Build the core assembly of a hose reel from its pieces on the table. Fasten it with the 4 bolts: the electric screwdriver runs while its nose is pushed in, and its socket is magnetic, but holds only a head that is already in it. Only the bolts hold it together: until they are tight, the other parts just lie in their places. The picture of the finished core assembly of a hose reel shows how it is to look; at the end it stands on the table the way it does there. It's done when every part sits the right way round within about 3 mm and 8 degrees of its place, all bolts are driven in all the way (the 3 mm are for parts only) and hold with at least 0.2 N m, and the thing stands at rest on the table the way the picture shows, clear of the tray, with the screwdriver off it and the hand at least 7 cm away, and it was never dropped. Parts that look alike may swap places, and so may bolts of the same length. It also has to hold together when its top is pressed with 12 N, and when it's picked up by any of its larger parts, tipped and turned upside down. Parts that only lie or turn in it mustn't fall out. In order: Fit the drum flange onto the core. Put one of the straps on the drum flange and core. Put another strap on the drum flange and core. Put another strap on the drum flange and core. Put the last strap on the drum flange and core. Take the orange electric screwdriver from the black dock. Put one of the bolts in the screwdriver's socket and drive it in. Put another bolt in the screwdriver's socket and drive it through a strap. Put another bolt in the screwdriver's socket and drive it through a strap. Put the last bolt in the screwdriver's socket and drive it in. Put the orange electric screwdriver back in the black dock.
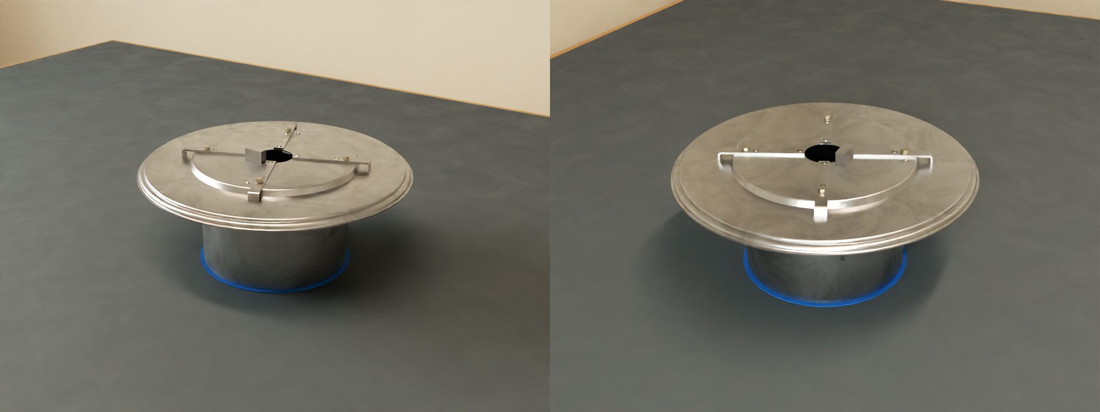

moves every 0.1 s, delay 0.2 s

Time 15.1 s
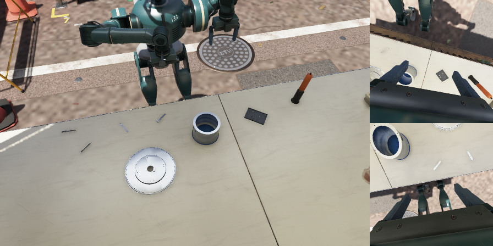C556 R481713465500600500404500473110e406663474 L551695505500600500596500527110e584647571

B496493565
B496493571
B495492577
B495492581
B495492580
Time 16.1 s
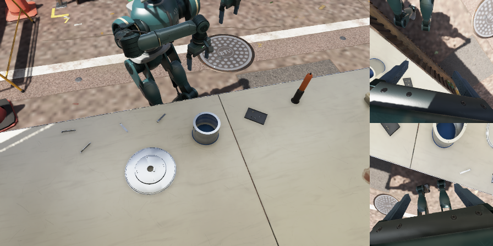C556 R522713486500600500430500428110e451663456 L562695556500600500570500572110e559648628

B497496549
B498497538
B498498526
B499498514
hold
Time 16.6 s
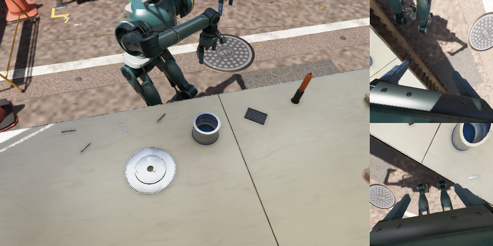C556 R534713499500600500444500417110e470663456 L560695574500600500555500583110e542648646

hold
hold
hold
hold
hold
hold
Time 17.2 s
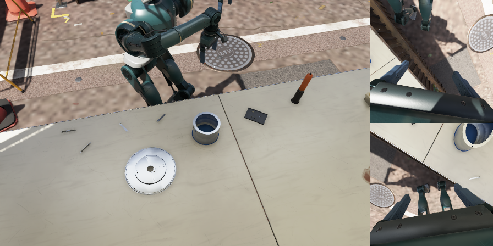C556 R534713499500600500446500416110e473663456 L559695576500600500554500584110e540647648

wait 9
R500501499
R500503495500502500500
R499507488500504500500
R499512480500507500500
R499517473500509500500
R498521466500512500500
R497524460500514500500
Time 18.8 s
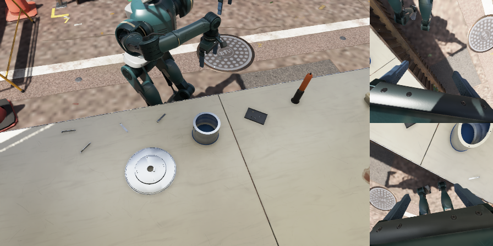C556 R534716493500600500439500420110e471665454 L559695576500600500554500584110e539648648

R498525459500514500500
R499525459500514500500e485512488
R499525459500514500500
R499524457499515500500
R499524457499514500500
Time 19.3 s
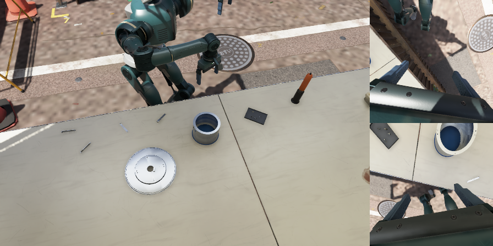C556 R533729473500600500422500438110e463672446 L559695576500600500554500584110e539648648

R499525458500514500500
R498526457500514500500
R499526456499514499500
R499525457499514500500e497511496
R498525459500514500500
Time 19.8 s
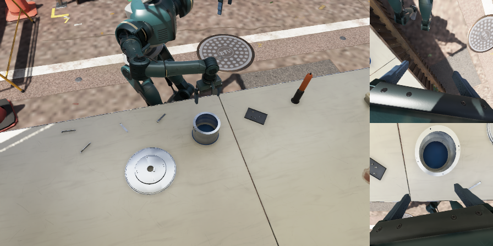C556 R532742450500600500408500460110e458680442 L559695576500600500554500584110e539648648

R499523463500513500500
R499519469500510500500
R499513478499507500500
R499508487499505499500
hold
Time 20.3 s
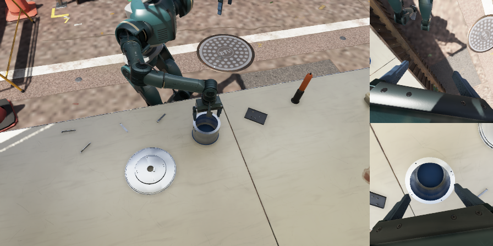C556 R531754430500600500402500481110e458687440 L559695576500600500554500584110e540647648

R500501498
hold
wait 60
R498499498500500500470
R493498495500501500500
R486497488500502500500
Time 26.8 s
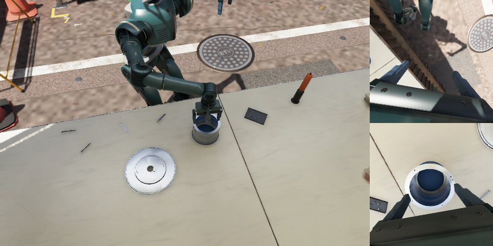C556 R531756428500600500401500485110e458688440 L559695576500600500554500584110e540647648

R477496481500503500500
R469497474500503500500
R463499470500504500500
R459503468500505501500e469501496
R459506468500505501500
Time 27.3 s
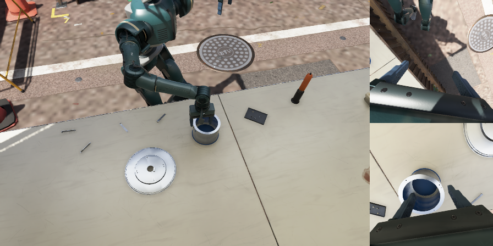C556 R522754421501600499401500488080e449688438 L559695576500600500554500584110e540647648

R459508467500505500500
R459510467500505500500
R460511468500505500500
R460512469500505500500
R460513469500505500500
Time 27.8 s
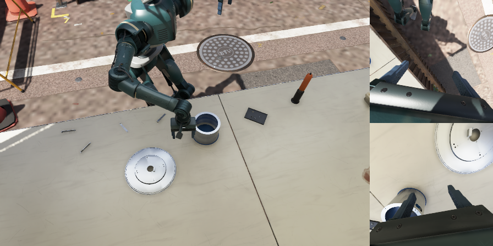C556 R500757404500600500400500497080e433691436 L559695576500600500554500584110e539648648

R460514468500504500500
R460517468500504501500e491505501
R463519469500505501500
R467520471499505500500
R471520475499504500500
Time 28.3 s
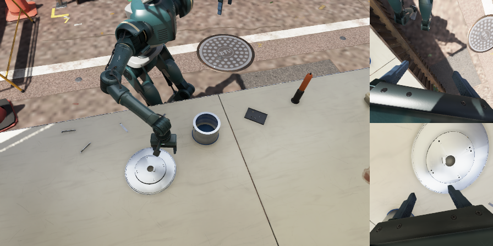C556 R479765387500600500400500505080e424695436 L559695576500600500554500584110e539648648

R477516481500503500500
R484511488500502500500
R491506493
hold
hold
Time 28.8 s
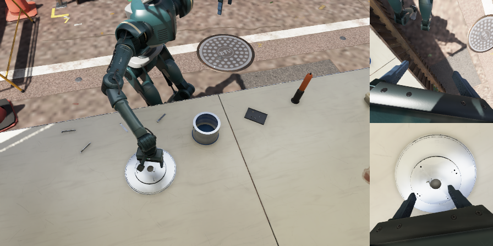C556 R465774376500600500401500512080e425699436 L559695576500600500554500584110e539648648

hold
hold
hold
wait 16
R500501500500500500460
R502503499500499500460
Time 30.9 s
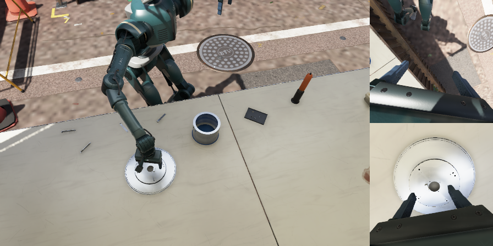C556 R464774375500600500401500512080e425700436 L559695576500600500554500584110e539648648

R504505498500498500460
R506507498500497500460
R506509499500497500466
R505510499500497500500
R503509498
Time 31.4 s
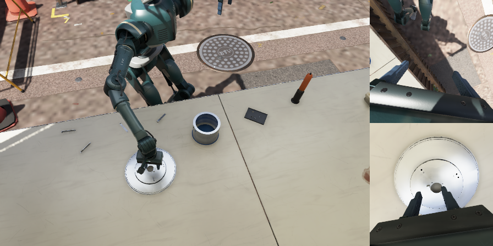C556 R466777374500600500400500509044e428701436 L559695576500600500554500584110e539648648

R502509499500499500500
R501507499
R500506500
R500504500
R500503500
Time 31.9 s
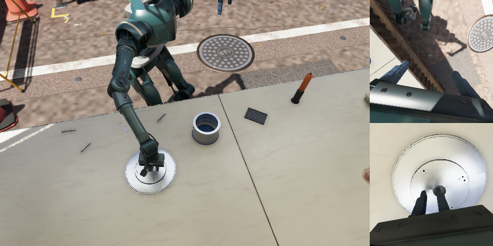C556 R467781374500600500400500507024e431703436 L559695576500600500554500584110e539648648

R500502500
hold
hold
R500500500500500500476
hold
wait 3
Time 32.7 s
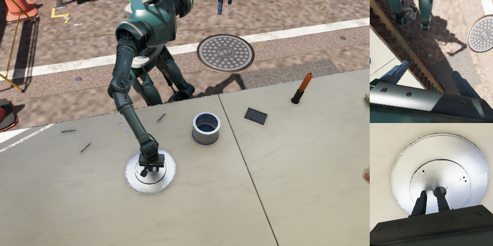C556 R467782374500600500400500507024e432704436 L559695576500600500554500584110e539648648

hold
hold
hold
hold
hold
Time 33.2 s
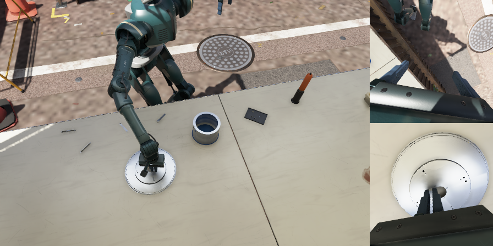C556 R467782374500600500400500506008e432704436 L559695576500600500554500584110e539648648

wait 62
R500498500
R500495500
R500489500
R500483500
R501477501
R503474502
R507470505500499500500
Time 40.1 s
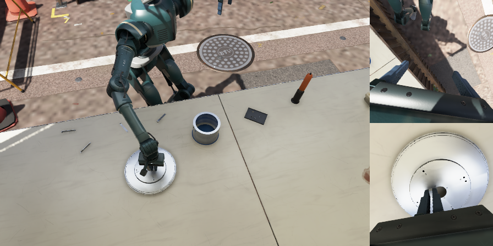C556 R467779374500600500400500507008e430702436 L559695576500600501554500584110e539648648

R512468508500498500500
R517465512
R520464516500498501500e499483501
R523465518500497501500
R525466519500497500500
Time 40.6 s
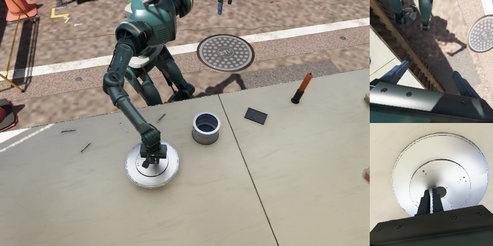C556 R472763377500600500400500505008e427696436 L559695576500600501554500584110e539648648

R528471521501497500500
R530477523501497500500
R534483525500497500500
R535487528500497500500
R536490530500497500500
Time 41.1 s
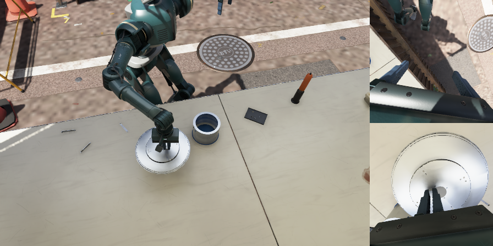C556 R485748387500600500400500500008e429689436 L559695576500600501554500584110e539648648

R537490530500497500500e519490501
R537490530500497500500
R537488530500497500500
R537490530501497500500
R537491529501497500500
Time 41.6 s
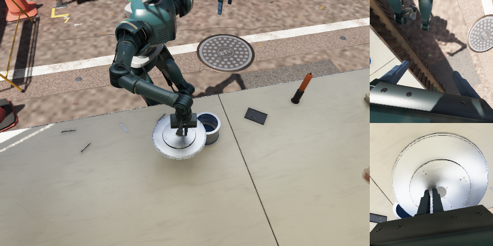C556 R505742402500600499400500495008e438685437 L559695576500600501554499584110e540647648

R536497528500497500500
R535502528e528496507
R533509527500498500500
R531514524500497500500
R526518521
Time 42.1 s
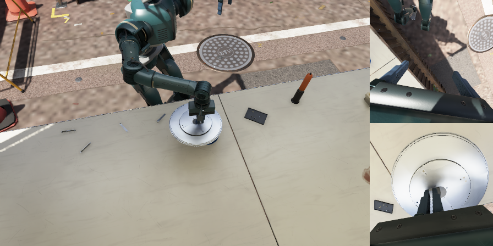C556 R524741417500600500400500490008e452683439 L559695576500600501554500584110e540647648

R521519516500498500500
R513517511
R506515507
R502513503
R501511501
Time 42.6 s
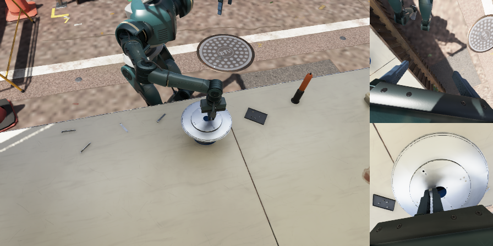C556 R537750427500600500401500487008e463686442 L560695576500600500554500584110e539648648

R500507500
R499504500
hold
R500499500
hold
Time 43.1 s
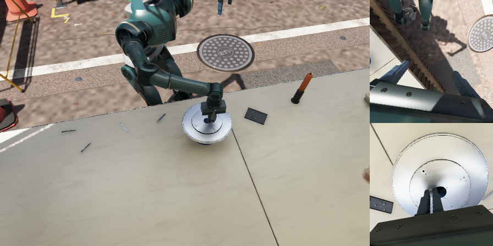C556 R537755428500600500401500487008e464689442 L559695576500600501554500584110e539648648

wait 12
R500500500
R500501501
R500502501
R500503501
R500504500
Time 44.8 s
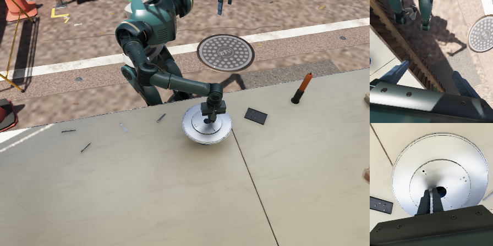C556 R537756428500600500401500487008e464689442 L559695576500600500554500584110e539648648

R500504500
R500504500
R500503500
R499502500
R499501500
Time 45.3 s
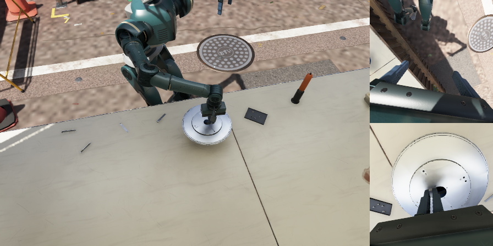C556 R537759428500600500401500487008e465690442 L559695576500600500554500584110e539648648

R499501500
hold
R500500500500499501500
R500500500500498500500
R500500500500500500500
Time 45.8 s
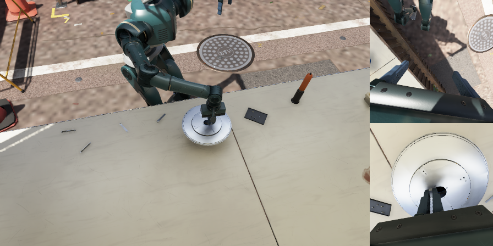C556 R537760428500600500401500486008e465691442 L559695576500600500554500584110e539648648

R500500499500502500500
hold
R500500500500500500500
hold
hold
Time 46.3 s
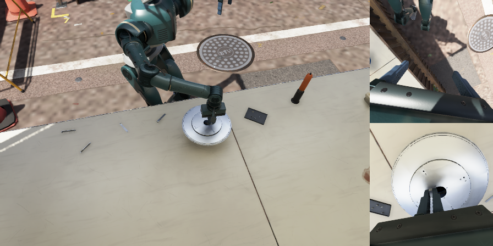C556 R537760428500600500401500487008e465691442 L559695576500600500554500584110e539648648

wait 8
R500499499
R500500499500500500517
hold
hold
hold
hold
R500498501
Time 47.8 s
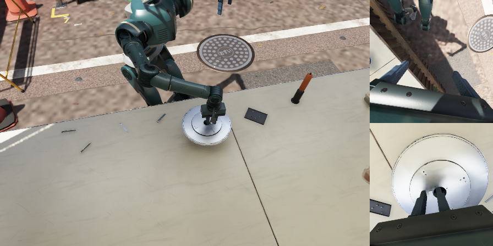C556 R537760428500600500401500487025e465691442 L559695576500600500554500584110e539648648

R500496501
R500493500
R500492500500500500540e499493501
R500491500500500500540
R500489500499500500540
R500489500500500500533
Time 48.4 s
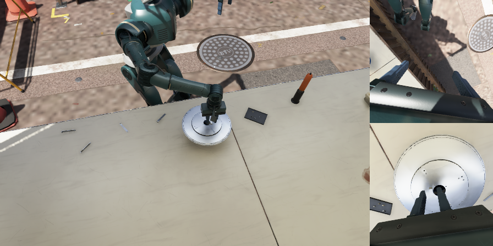C556 R537757428500600500401500487033e465689442 L559695576500600500554500584110e539648648

R500490500
R500491500
R500492500
R500495500
R500497500
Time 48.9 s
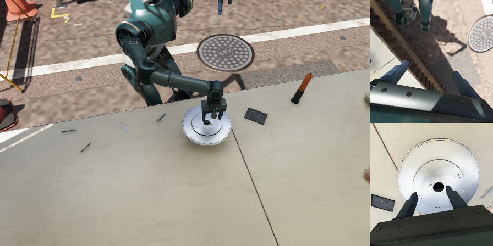C556 R537752428500600500401500486070e464687442 L559695576500600500554500584110e539648648

hold
hold
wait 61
R500499500
R500497500
R500495500
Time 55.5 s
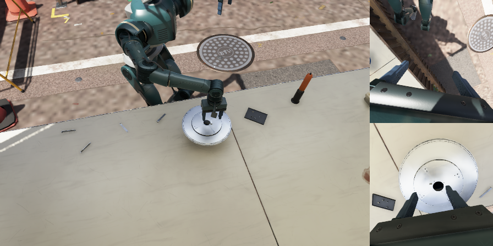C556 R537750428500600500401500486070e464686442 L559695576500600500554500584110e539648648

R500494500
R500495500
R500495500
hold
hold
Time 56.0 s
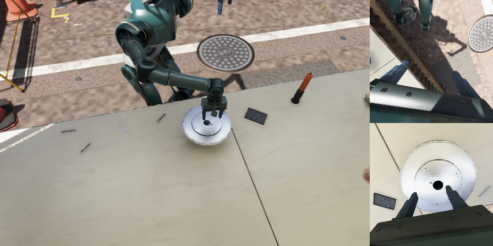C556 R537748428500600500401500487070e464685443 L559695576500600500554500584110e539648648

hold
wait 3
B500500496
B500500484
B500500468
B499500451
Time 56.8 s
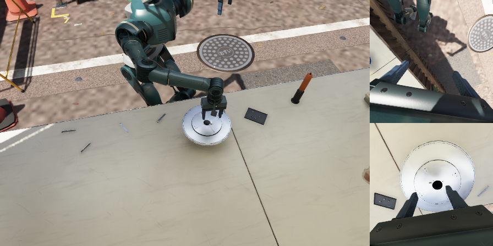C556 R536747427500600500401500487070e464685443 L560695575500600500555500584110e540648647

B499501440
B499501432
B499501430
B499500433
B500500439
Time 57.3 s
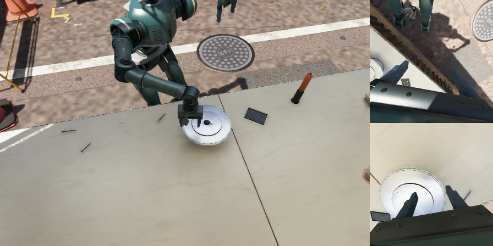C556 R506747414500600500400500507070e441685444 L559695554500600501571500571110e553648631

B500500451
B500501467
B500501484
B501500490
B504499481
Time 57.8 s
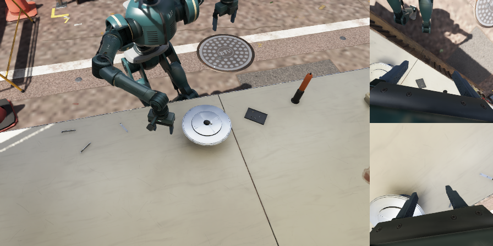C556 R478748408500600500403500525070e416685449 L554695536500600501582499557110e563647611

B508498464
B512497448
B514496437
B515496431
B515496430
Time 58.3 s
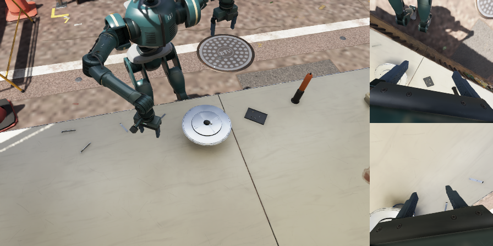C556 R460747403500600500407500537070e406685451 L551695521500600500588500547110e568648597

B515496434
B513497442
B510498455
B506498470
hold
